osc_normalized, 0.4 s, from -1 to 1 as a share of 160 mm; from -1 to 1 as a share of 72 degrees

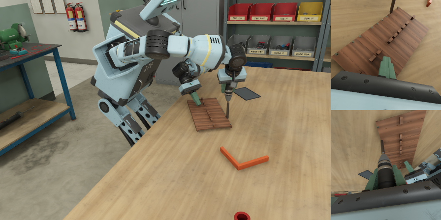R 575 -140 163, -23 40 -89, -86 -51 0, 36. L 399 -58 27, 60 -34 -73, -50 -87 0, 0. Base. Camera 847 -1253 674, -42 78 -47, 89 44 -7

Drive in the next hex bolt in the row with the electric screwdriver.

[0.001, 0.003, -0.052, 0.000, 0.000, 0.000, 0.99, 0.000, 0.000, 0.000, 0.000, 0.000, 0.000, 1.00, 0.000, 0.000, 0.000]
